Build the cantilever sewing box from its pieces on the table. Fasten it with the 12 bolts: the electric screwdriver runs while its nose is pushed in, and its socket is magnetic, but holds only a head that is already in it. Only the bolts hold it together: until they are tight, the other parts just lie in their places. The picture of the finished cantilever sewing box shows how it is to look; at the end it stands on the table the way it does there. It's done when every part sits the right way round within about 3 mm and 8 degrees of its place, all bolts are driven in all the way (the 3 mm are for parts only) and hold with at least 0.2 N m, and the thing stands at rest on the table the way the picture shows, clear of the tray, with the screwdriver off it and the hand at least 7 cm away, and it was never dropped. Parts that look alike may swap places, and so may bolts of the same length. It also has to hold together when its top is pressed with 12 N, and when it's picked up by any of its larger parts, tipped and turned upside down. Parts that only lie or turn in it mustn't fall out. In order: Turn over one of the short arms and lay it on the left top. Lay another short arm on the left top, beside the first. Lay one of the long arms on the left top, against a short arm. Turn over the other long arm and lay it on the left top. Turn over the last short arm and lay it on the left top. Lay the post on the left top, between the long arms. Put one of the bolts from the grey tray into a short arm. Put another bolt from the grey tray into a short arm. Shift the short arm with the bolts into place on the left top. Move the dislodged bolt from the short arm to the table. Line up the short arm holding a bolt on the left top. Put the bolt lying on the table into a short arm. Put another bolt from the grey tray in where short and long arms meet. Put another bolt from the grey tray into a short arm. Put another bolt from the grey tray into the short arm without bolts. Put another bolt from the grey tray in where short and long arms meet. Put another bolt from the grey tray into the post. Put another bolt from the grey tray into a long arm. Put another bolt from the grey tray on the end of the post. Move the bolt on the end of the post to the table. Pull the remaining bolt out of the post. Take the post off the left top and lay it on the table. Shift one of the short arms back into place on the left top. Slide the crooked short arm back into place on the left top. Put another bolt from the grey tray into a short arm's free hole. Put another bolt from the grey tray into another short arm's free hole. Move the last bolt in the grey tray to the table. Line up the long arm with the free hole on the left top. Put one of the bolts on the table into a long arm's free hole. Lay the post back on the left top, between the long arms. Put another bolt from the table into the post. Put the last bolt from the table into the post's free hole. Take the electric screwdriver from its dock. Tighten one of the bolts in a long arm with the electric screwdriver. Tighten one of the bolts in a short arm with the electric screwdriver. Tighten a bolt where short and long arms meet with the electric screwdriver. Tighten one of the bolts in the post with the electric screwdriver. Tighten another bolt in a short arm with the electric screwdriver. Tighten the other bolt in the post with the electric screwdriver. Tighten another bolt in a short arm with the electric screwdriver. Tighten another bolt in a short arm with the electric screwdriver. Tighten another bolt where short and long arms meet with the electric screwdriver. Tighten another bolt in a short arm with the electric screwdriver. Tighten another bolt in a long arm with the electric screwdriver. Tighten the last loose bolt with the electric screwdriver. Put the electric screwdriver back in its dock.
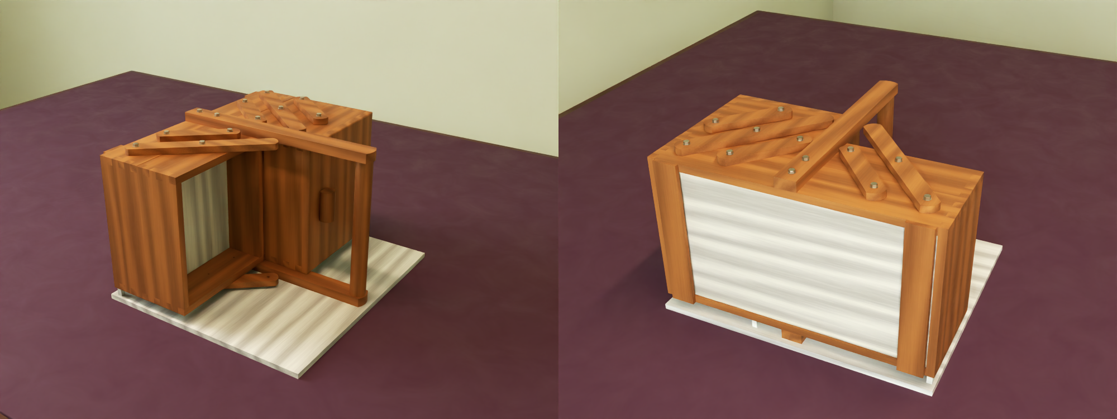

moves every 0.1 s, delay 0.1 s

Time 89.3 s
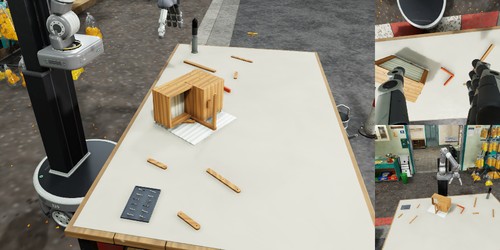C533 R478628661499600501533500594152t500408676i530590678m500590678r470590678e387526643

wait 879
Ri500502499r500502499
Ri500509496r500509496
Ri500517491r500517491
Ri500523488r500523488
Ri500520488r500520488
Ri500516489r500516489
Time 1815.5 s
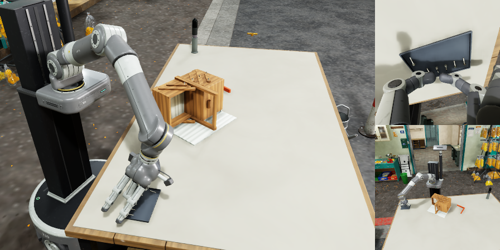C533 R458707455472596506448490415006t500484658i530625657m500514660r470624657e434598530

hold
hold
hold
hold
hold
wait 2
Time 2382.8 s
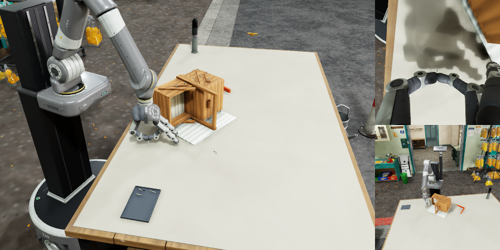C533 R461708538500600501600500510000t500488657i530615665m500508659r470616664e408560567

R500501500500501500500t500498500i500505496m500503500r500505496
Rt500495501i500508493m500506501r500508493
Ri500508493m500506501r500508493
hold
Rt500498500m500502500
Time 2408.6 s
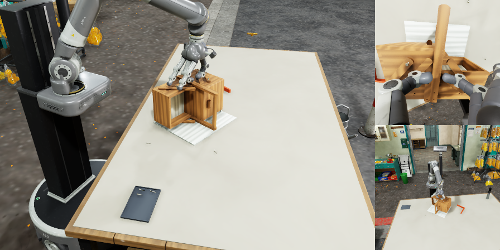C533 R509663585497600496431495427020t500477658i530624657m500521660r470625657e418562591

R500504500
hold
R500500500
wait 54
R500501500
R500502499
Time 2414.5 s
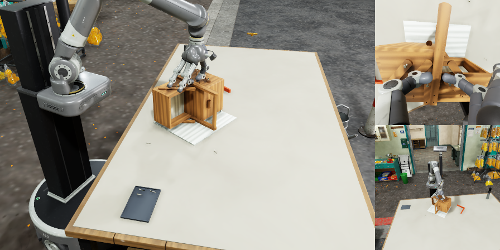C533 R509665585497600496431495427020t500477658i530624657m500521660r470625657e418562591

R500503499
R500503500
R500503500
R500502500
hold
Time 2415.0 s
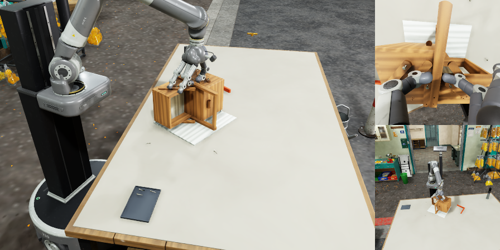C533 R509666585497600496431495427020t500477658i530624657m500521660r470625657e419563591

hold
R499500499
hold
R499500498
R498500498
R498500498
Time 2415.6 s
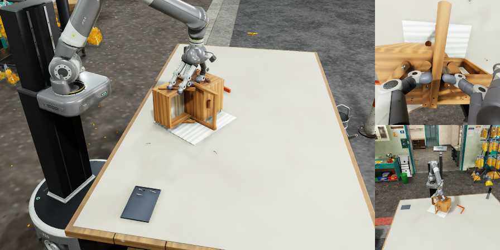C533 R509666585497600496431495427020t500477658i530624657m500521660r470625657e419563591

R498500498
hold
R499500499
R499500498
hold
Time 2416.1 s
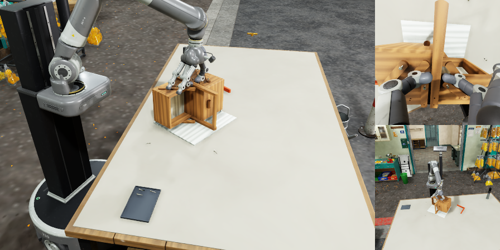C533 R508666584497600496431495427021t500477658i530624657m500521660r470625657e418562591

R499499499
hold
hold
hold
R501500501
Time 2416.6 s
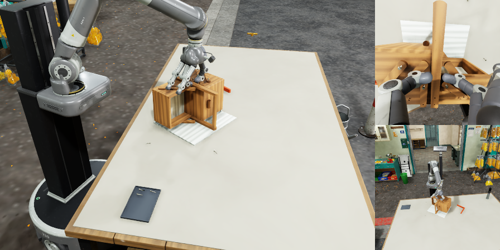C533 R508666583497600496431495427021t500477658i530624657m500521660r470625657e418562591

R502500502
hold
hold
hold
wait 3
Re501500506
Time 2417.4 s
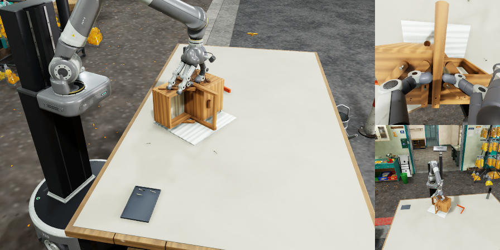C533 R509666584497600496431495427021t500477658i530624657m500521660r470625657e418562591

hold
hold
hold
hold
hold
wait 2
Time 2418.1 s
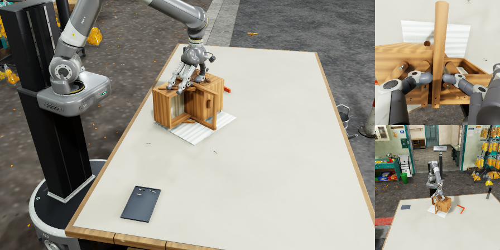C533 R509666584497600496431495427021t500477658i530624657m500521660r470625657e418562593

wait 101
R500500499
R500501499
R500501498
R500501498
hold
Rt500505500m500496500
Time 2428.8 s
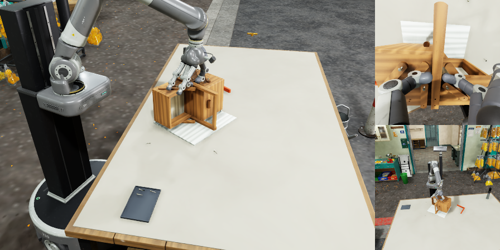C533 R509667583497600496431495427021t500477658i530624657m500521660r470625657e419562592

Rt500506500m500495500
Rm500495500
Rt500499500m500499500
Rt500501499i500498502m500497498r500498502
Ri500494505m500495498r500493506
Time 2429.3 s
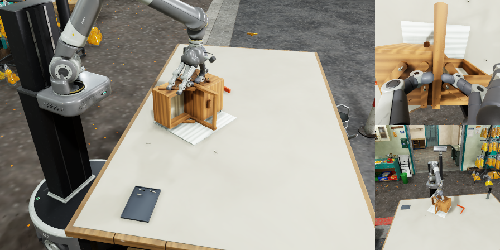C533 R509667583497600496431495427014t500480658i530624657m500518661r470625657e419562592

Rt500502499i500493506m500496498
Ri500492506r500492506
Ri500492506r500492506
R501499500i500492506r500492506
R501498500i500493505r500492505
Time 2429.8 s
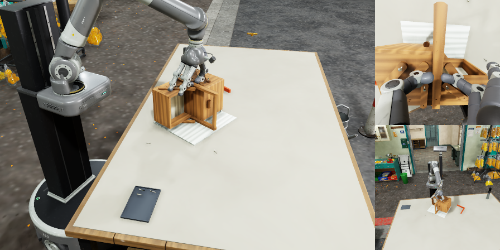C533 R509667583497600496431495427014t500480658i530614665m500517660r470614665e419562592

R500497500i500493505r500493505
R500495499i500494503r500495503
R500494500i500496502r500497502
R500493500m500496498
R500493500
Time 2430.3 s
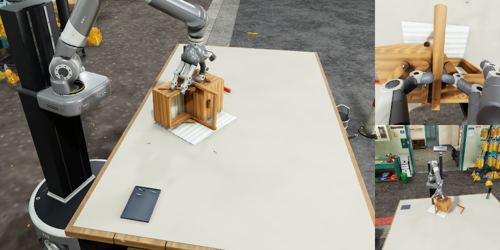C533 R509664583497600496431495427014t500480658i530605671m500517660r470606671e418562592

R500493500
R500494500
R500495500
R500496499
hold
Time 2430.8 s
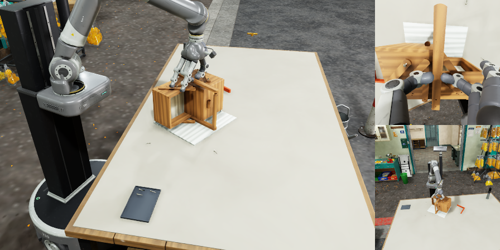C533 R509661583497600496431495427014t500480658i530605671m500517660r470606671e417562592

R499499500
hold
R500499500
hold
hold
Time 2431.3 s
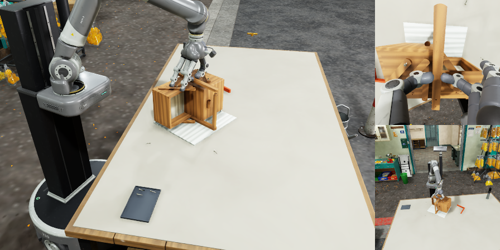C533 R509661583497600496431495427014t500480658i530605671m500517660r470606671e417561592

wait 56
R500497500
R499495499
R499491495
R498489489
R496490481
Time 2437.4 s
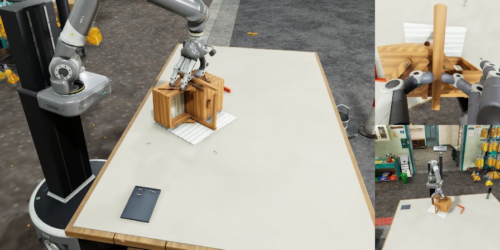C533 R509658582497600495431495427014t500480658i530605671m500517660r470606671e416561592

R495492474
R494495469
R494498465
R493501463
R492502463
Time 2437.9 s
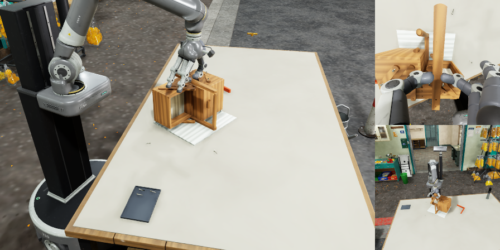C533 R506655567497600496431495427014t500480658i530605671m500517660r470606671e414560588

R492502462
R492502461
R493502462
R493503464
R494506466
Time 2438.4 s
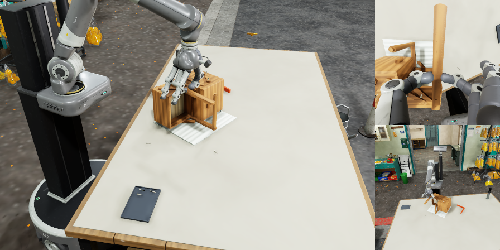C533 R501656546497600496432495427014t500480658i530605671m500517660r470606671e414560582

R495510469
R495518475
R495526480
R496530484499500500500
R497533486
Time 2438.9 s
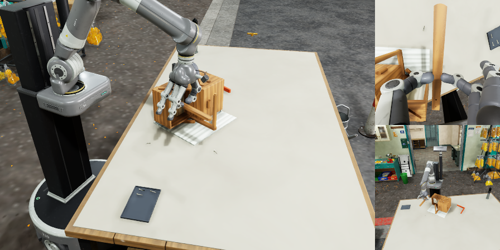C533 R498664531497600496432495427014t500480658i530605671m500517660r470606671e418562576

R497535487
R498536487
R498535487
R498534488
R497534490
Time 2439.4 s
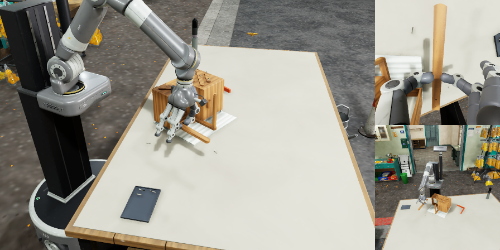C533 R497684523496600495432494427014t500480658i530605671m500517660r470606671e425568572

R498534490
R499532491
R499529494
R498524496
R499518498
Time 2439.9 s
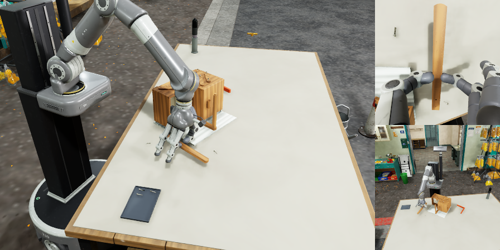C533 R496703518496600495432494427014t500480658i530605671m500517660r470606671e433575567

R500511499
R500507500
R499503500
hold
hold
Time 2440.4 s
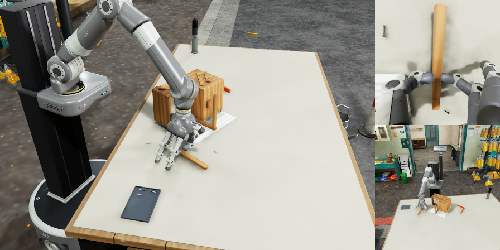C533 R495709517496600495432494427014t500480658i530605671m500517660r470606671e435578566

R500500500
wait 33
Rt500503499
hold
hold
hold
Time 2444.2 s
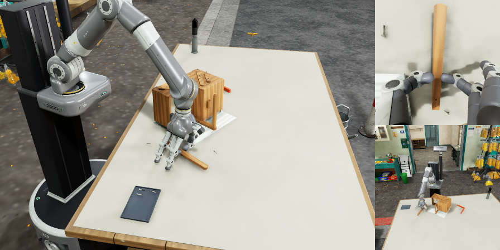C533 R495709517497600495432494427014t500480658i530605671m500517660r470606671e435578566

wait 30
Rt500503498
hold
hold
hold
hold
hold
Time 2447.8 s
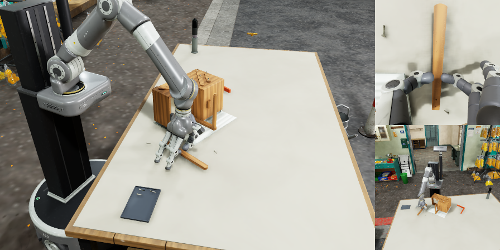C533 R495709517497600495432494427014t500480658i530605671m500517660r470606671e435578566

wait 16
R500501500
hold
R500503500
R500504500
R500504500
hold
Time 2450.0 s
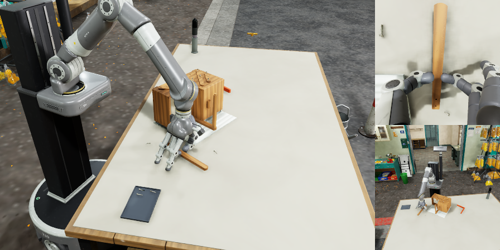C533 R495710517497600495432494427014t500480658i530605671m500517660r470606671e436578565

R500501500
Rt500502499
hold
hold
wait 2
Re504502507
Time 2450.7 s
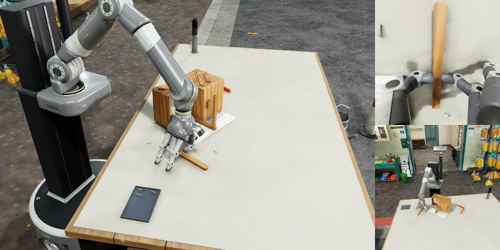C533 R495711517497600495432494427014t500481658i530605671m500517660r470606671e436579565

hold
R500500500
hold
hold
Rt500501500m500498500
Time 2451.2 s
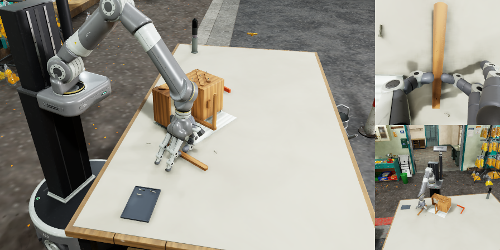C533 R495711517497600495431494427014t500481658i530605671m500517660r470606671e437579567

Rt500499500m500501500
Rt500498500m500502500
Rt500496500m500504500
Rt500494500i500502499m500506500r500502499
Ri500511493r500510493
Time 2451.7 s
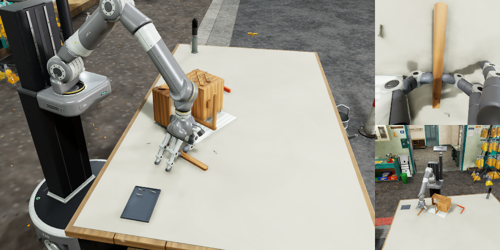C533 R495711517497600495432494427018t500478658i530605671m500520660r470606671e437579567

Ri500513491r500514490
Ri500513491r500514490
Ri500510492r500510492
Ri500507495r500506495
R500494500i500504496
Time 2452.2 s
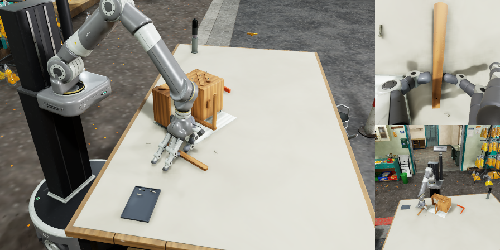C533 R495711517497600495432494427026t500474658i530621660m500524660r470622659e437579567

R500487500i500502498r500505496
R500483500i500501499
R500483500r500503497
R500489500
hold
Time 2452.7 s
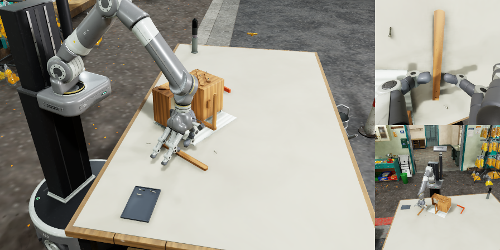C533 R495704517497600495432494427027t500474658i530625657m500524660r470625657e434576568

hold
hold
Re505502508
hold
hold
hold
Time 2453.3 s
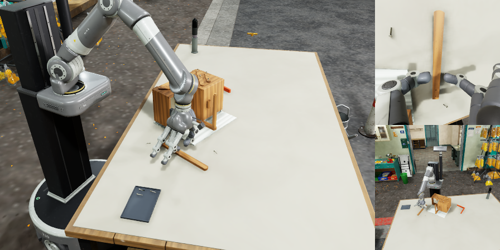C533 R495703517497600495432494427027t500474658i530625657m500524660r470625656e435576571

hold
hold
hold
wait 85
R500498500
R500496500
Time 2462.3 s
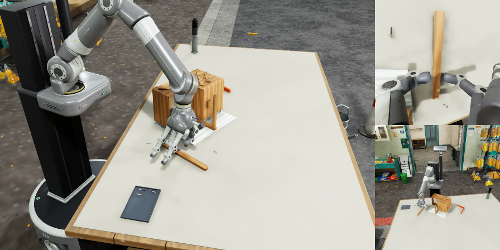C533 R495703517497600495432494427027t500474658i530625657m500524660r470625656e435576571

R500492501
R500487504500498500500
R500481510500496500500t500505500m500495500
R499475516500494501500
R499469522500492501500t500501500m500499500
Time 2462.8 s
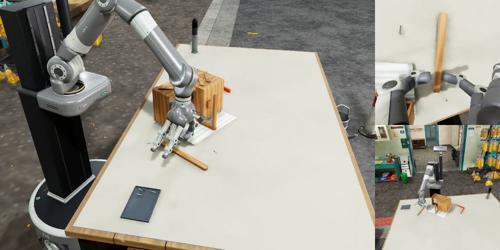C533 R496696520497600495435494425023t500476658i530625657m500522660r470625656e432573572

R500466527499489501500t500502499i500496503m500497498r500496504
R500465530499488501500t500502499i500493506m500497498r500493506
R499465531499488501500t500502499i500493506r500493506
R498465531499488502500i500492506r500493506
R500464533499487502500t500501500i500492506m500498500r500492506
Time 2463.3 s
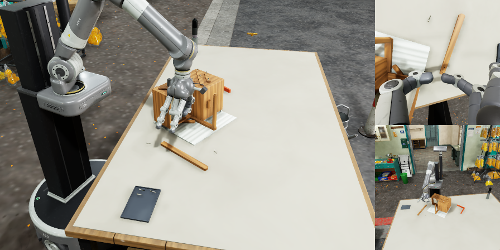C533 R495677536498600492452492413016t500479657i530618662m500518659r470619662e420563581

R501465534500487501500t500501500i500492506
R501468534500487501500t500502500i500492505m500498500r500497502
R501474533499486501500t500500501i500512490m500502502r500511491
R501481535499485501500
R500488538499485501500i500513490r500510491
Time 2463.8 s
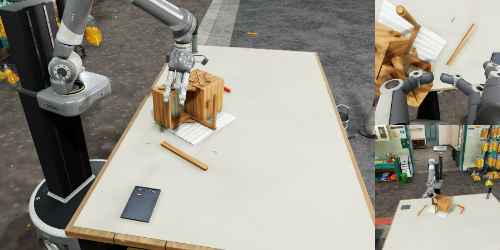C533 R496660555499599490477490403014t500480658i530615665m500517659r470618663e408557587

R499494540499484501500i500506496m500501500
R498499540499484501500r500502498
R498503538499485501500
R499506533499487500500
R500508527499490500500
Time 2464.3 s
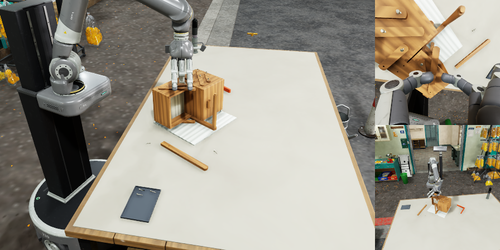C533 R496658577501599487507487401016t500479658i530625657m500518660r470625656e403555591

R500507518500493500500
R500505509500496500500
R499503503
R499502501
hold
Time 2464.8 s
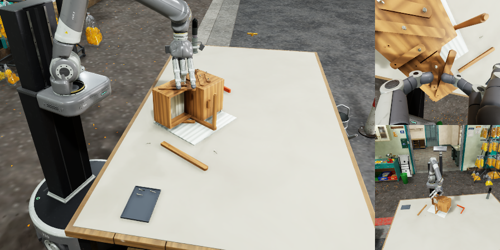C533 R496661584502599486516486402016t500479658i530625657m500518660r470625657e402555593

R500500500
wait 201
R500503500
R500508500
R500509501
R501507501
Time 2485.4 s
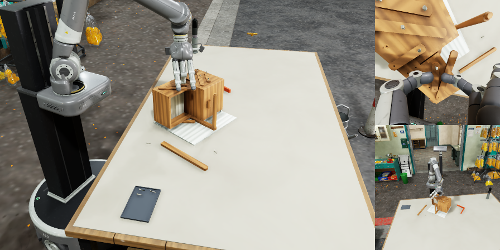C533 R496664584502599486516486402016t500479658i530625657m500518660r470625657e403555593

R501504500
R500502500500499500500
hold
hold
hold
hold
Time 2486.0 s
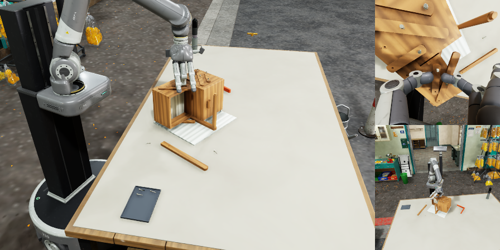C533 R496665584502599486517486402016t500479658i530625657m500518660r470625657e404556593

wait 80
R500501500
hold
R500502500
R500503500
R500504500
R500503500
